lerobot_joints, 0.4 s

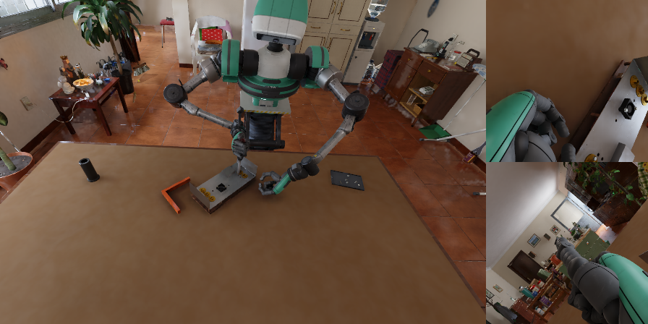R joints 47 58 -81 128 123 66 12, 490 -91 970, 69 72 7, 71 -70 13, 0, tips 66 94 80, 22 36 69, 5 32 58, -11 29 54, -27 36 68. L joints 86 28 -109 75 -37 35 -135, 514 -53 816, -47 -84 -25, -66 15 74, 2, tips 18 -35 106, 19 -59 108, 6 -44 74, -10 -41 66, -21 -39 60. Torso joints 229. Base. Camera 1157 -175 1515, -74 5 -68, 1 100 7
{"right_j1.pos": 46.6, "right_j2.pos": 58.4, "right_j3.pos": -81.2, "right_j4.pos": 128.4, "right_j5.pos": 123.0, "right_j6.pos": 65.8, "right_j7.pos": 11.8, "right_grip.pos": 0, "right_thumb_x.pos": 66.1, "right_thumb_y.pos": 94.2, "right_thumb_z.pos": 79.7, "right_index_x.pos": 21.6, "right_index_y.pos": 36.4, "right_index_z.pos": 68.6, "right_middle_x.pos": 5.5, "right_middle_y.pos": 31.7, "right_middle_z.pos": 57.8, "right_ring_x.pos": -11.3, "right_ring_y.pos": 29.2, "right_ring_z.pos": 54.3, "right_little_x.pos": -27.3, "right_little_y.pos": 35.8, "right_little_z.pos": 67.6, "left_j1.pos": 86.5, "left_j2.pos": 28.4, "left_j3.pos": -109.3, "left_j4.pos": 74.6, "left_j5.pos": -37.0, "left_j6.pos": 35.5, "left_j7.pos": -134.8, "left_grip.pos": 2, "left_thumb_x.pos": 17.7, "left_thumb_y.pos": -34.9, "left_thumb_z.pos": 106.2, "left_index_x.pos": 18.6, "left_index_y.pos": -59.3, "left_index_z.pos": 107.5, "left_middle_x.pos": 6.1, "left_middle_y.pos": -43.5, "left_middle_z.pos": 74.4, "left_ring_x.pos": -9.9, "left_ring_y.pos": -40.5, "left_ring_z.pos": 65.8, "left_little_x.pos": -21.3, "left_little_y.pos": -39.5, "left_little_z.pos": 59.6, "t1.pos": 229.1, "forward.pos": 0.0, "left.pos": 0.0, "turn_left.pos": 0.0}

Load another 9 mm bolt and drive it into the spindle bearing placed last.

{"right_j1.pos": 47.0, "right_j2.pos": 59.8, "right_j3.pos": -80.0, "right_j4.pos": 130.8, "right_j5.pos": 124.5, "right_j6.pos": 65.9, "right_j7.pos": 11.1, "right_grip.pos": 0, "right_thumb_x.pos": 64.0, "right_thumb_y.pos": 95.3, "right_thumb_z.pos": 79.7, "right_index_x.pos": 22.1, "right_index_y.pos": 37.4, "right_index_z.pos": 65.1, "right_middle_x.pos": 5.2, "right_middle_y.pos": 34.9, "right_middle_z.pos": 56.8, "right_ring_x.pos": -11.9, "right_ring_y.pos": 31.2, "right_ring_z.pos": 51.0, "right_little_x.pos": -28.0, "right_little_y.pos": 37.0, "right_little_z.pos": 64.9, "left_j1.pos": 86.5, "left_j2.pos": 28.5, "left_j3.pos": -109.3, "left_j4.pos": 74.7, "left_j5.pos": -37.0, "left_j6.pos": 35.4, "left_j7.pos": -134.8, "left_grip.pos": 2, "left_thumb_x.pos": 17.8, "left_thumb_y.pos": -35.0, "left_thumb_z.pos": 106.3, "left_index_x.pos": 18.6, "left_index_y.pos": -58.9, "left_index_z.pos": 107.9, "left_middle_x.pos": 6.0, "left_middle_y.pos": -43.7, "left_middle_z.pos": 74.0, "left_ring_x.pos": -9.9, "left_ring_y.pos": -40.6, "left_ring_z.pos": 65.5, "left_little_x.pos": -21.1, "left_little_y.pos": -39.5, "left_little_z.pos": 59.2, "t1.pos": 229.2, "forward.pos": -0.1, "left.pos": -0.1, "turn_left.pos": 0.0}
